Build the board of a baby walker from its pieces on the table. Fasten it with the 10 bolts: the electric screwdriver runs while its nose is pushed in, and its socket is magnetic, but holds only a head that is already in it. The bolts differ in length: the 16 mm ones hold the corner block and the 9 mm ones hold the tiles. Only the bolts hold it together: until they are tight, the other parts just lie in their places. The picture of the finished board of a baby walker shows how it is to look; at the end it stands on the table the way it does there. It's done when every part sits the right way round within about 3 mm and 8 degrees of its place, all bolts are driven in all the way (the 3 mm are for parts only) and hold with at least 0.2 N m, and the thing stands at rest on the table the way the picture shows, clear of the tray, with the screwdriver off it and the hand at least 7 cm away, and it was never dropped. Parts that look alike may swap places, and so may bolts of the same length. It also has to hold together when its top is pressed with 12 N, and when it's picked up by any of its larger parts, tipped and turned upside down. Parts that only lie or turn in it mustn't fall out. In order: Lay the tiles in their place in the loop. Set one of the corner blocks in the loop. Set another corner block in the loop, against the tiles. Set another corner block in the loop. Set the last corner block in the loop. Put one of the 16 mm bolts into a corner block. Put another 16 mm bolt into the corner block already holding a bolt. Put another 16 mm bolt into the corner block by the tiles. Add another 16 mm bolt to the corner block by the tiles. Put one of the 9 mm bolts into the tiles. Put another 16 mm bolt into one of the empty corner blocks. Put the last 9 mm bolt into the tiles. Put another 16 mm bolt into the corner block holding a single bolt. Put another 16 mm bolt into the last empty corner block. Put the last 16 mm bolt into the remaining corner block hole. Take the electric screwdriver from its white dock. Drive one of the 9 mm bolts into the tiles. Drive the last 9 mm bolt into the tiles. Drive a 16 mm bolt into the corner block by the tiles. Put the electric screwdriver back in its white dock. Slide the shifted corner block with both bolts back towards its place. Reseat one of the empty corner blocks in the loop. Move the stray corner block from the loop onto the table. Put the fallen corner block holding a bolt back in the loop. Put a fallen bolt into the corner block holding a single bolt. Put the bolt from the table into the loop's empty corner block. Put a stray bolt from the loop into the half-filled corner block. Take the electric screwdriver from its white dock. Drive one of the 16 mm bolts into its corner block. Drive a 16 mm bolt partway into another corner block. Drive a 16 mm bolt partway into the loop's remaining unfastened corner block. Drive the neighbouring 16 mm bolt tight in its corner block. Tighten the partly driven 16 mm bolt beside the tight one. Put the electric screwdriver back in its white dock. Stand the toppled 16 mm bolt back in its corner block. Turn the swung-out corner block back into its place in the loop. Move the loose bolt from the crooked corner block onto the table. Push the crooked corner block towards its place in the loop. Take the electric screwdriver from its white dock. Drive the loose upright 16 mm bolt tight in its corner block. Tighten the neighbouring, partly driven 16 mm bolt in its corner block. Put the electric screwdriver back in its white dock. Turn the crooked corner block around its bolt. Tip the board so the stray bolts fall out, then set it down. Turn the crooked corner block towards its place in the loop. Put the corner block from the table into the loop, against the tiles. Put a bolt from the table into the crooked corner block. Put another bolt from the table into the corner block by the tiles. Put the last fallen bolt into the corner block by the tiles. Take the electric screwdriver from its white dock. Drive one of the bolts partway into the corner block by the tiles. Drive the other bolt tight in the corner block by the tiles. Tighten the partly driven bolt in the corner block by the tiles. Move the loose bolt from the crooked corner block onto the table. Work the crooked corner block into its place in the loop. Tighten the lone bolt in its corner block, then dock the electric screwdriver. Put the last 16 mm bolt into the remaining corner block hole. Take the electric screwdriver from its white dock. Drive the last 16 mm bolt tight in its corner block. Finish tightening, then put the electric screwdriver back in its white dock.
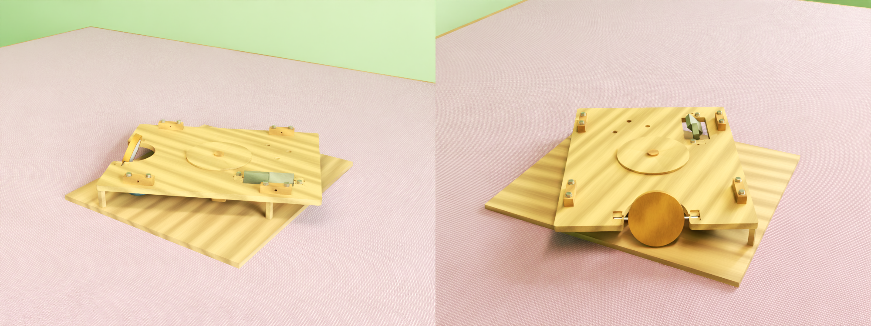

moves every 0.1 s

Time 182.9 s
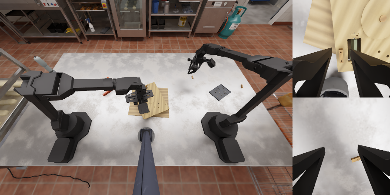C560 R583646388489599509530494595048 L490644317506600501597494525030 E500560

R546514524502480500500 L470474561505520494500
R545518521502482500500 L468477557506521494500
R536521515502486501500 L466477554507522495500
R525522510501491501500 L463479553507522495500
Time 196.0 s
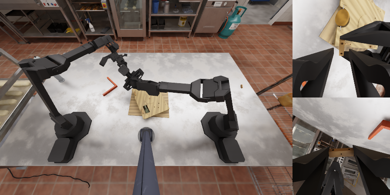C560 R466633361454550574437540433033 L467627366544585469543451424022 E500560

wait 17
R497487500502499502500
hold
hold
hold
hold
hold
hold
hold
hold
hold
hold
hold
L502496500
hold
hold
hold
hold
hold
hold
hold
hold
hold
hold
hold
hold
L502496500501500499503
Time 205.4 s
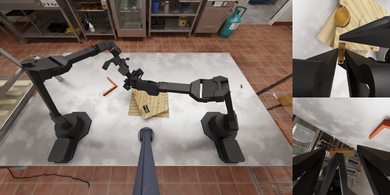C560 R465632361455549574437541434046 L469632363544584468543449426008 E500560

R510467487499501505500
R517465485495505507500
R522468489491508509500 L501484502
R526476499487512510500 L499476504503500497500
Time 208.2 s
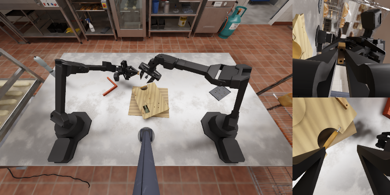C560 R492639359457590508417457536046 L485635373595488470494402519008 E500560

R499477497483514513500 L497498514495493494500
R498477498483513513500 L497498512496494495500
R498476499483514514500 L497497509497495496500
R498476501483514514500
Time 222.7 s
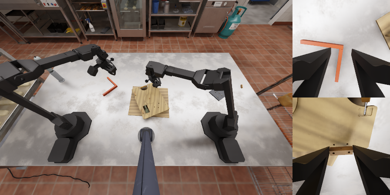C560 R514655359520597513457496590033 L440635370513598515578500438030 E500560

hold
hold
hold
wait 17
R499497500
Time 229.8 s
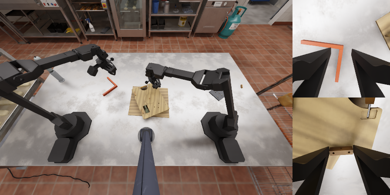C560 R514658359520597514457496590039 L440634369513598516578500438030 E500560

R497487502502500502500
R497486502
R497483502502500503500
R494474501502500504500
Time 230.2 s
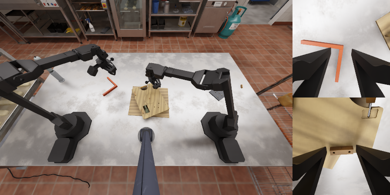C560 R514658359520597513457496590043 L440634369513598516578500438030 E500560

R493462501503500505500
R495449505503503506500
R500441510504507507500
R509445521505513507500
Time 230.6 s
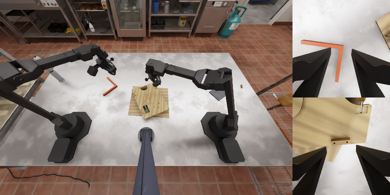C560 R514649359519597513460495592043 L440634369513598516578500438030 E500560

R520456532505519507500
R528470538505523506500
R532479539505525506500
R532482536506525506500
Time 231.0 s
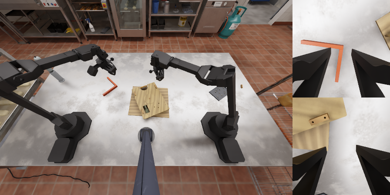C560 R523646370520597511485492599043 L440634369513598516578500438030 E500560

R532483533506524506500
R533484530506523506500
R534485530506523506500
R535485530506523506500
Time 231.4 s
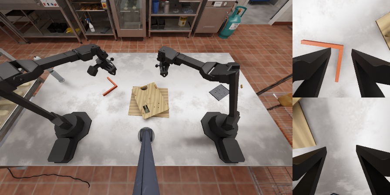C560 R534646380520597510512488599043 L440634369513598516578500438030 E500560

R535484529506524506500
R536484528506524506500
R536484527506524505500
R538484526507524505500
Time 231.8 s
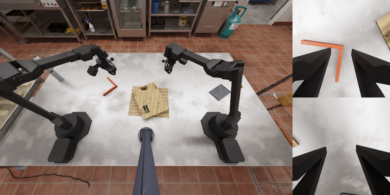C560 R546647388520598508538485591043 L440634369513598516578500438030 E500560

R539484524507524505500
R540484523507524505500
R540484522507523505505
R541485520507523504500
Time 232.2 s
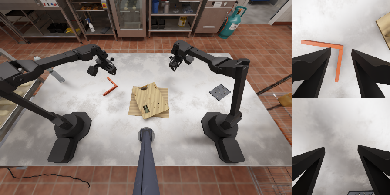C560 R559647395520598507562483577048 L440634369513598516578500438030 E500560

R541485518507524504500
R542484517507524504500
R542484517507524504500
R542485517507524504500
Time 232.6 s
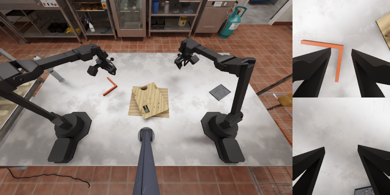C560 R572647400519598505580481556048 L440634369513598516578500438030 E500560

R542486516507524504500
R542485514507524504500
R543484512507523503500
R544483511508524503500
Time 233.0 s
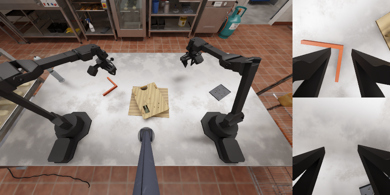C560 R586648404519598503593481532048 L440634369513598516578500438030 E500560

R545484510508524503500
R545485508508524503500
R545485506507524502500
R544486505507524502500
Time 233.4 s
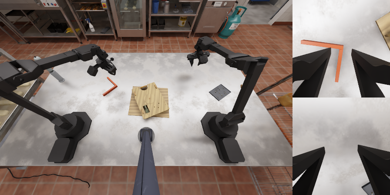C560 R601648406518598502598482504048 L440634369513598516578500438030 E500560

R543486504507523502500
R543486503508523502500
R544486501508524502500
R544486499508524502500
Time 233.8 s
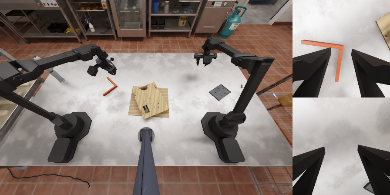C560 R615649406518598502596483477048 L440634369513598516578500438030 E500560

R544487498508524501500
R544486497507524501500
R544485496507524501500
R544484494507523501500
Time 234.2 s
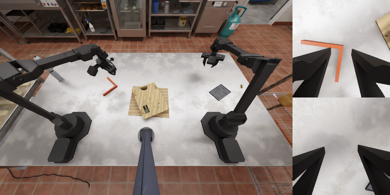C560 R629650405517599500586485452048 L440634369513598516578500438030 E500560

R543484493508524500500
R542485491508524500500
R541485490508524500500
R541486489508523500500
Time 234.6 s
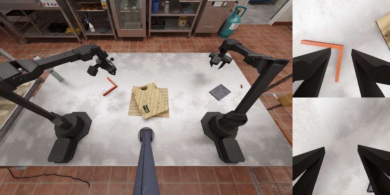C560 R642650401517599500570488430048 L440634369513598516578500437030 E500560

R542487488508523500500
R541487487507524500500
R541487486507524500500
R539486485507524499500
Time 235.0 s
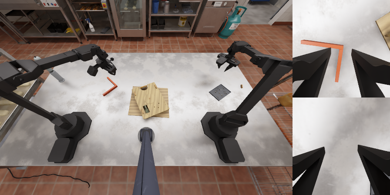C560 R655651396516599499549491413048 L440634369513598516578500437030 E500560

R538486483508524499500
R538486482508524499500
R539486481507523499500
R539486481507523499500
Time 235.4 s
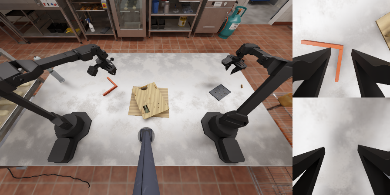C560 R667651390516599499523495403048 L440634369513598516578500437030 E500560

R537486480507524498500
R536486479507524498500
R535487478507524498500
R535488477507523498500
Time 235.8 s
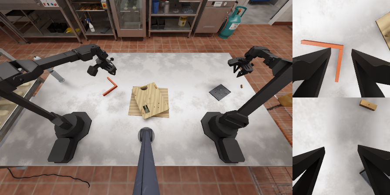C560 R679651383516599498496499400048 L440634369513598516578500437030 E500560

R534489476507524498500
R532491476507523498500
R528495477506521498500
R523505480504517498500
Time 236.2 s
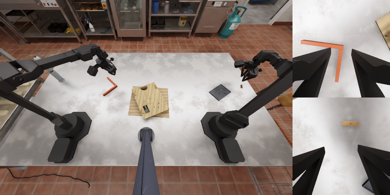C560 R688653374516599498471502404048 L440634369513598516578500437030 E500560

R517514485503512499500
R511517491502507499500
R506517496
R502511499
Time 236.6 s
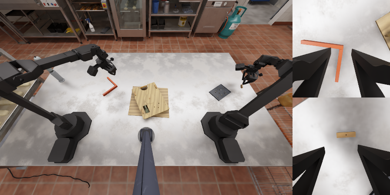C560 R692659371516599498463504407048 L440634369513598516578500437030 E500560

R501504500
hold
hold
hold
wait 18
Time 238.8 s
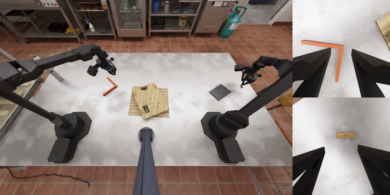C560 R692660371516599498463504407048 L440634369513598516578500437030 E500560

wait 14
R503497500501500500503 L501490502
R505498499502500501500
R509499496504500504500
R514501492505501507495
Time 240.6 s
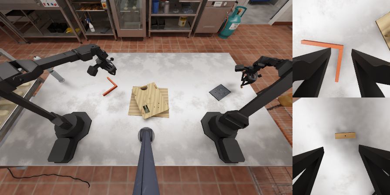C560 R692661371514599498464503407051 L440634369513598516578500437030 E500560

R515505490506502508500
R513509490505502507500
R509511494504502505500
R504511499
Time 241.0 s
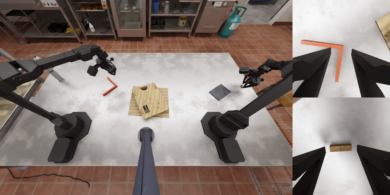C560 R696664366505600502462504408046 L440634369513598516578500437030 E500560

R502508501
hold
hold
hold
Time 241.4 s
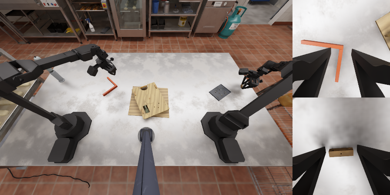C560 R696667367504600503461504408046 L440634369513598516578500437030 E500560

R501499501501500500460
R501498501501500500460
R501498501501500499460
hold
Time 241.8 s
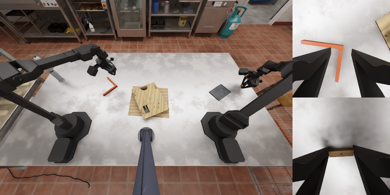C560 R696667367503600503462504408033 L440634369513598516578500437030 E500560

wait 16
R502488502
R504475505503500497500
R501463511504500497500
R495454520506499497500
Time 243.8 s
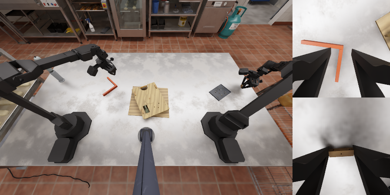C560 R695666366503600502461503408033 L440634369513598516578500437030 E500560

R484452532509498499500
R470460542510496501500
R461472547510495504500
R456485549510495505500
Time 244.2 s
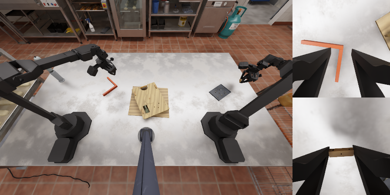C560 R687658376500600508464507407033 L440634369513598516578500437030 E500560

R453491547510495506500
R451494545509495506500
R449494543509495507500
R447492541509496507500
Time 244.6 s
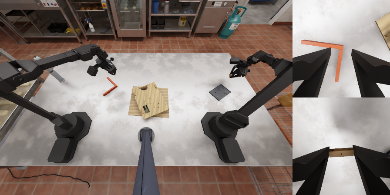C560 R671658389491598515469512406033 L440634369513598516578500437030 E500560

R445490539509496507500
R444490537508496507500
R442490534508496508500
R441490531507496508500
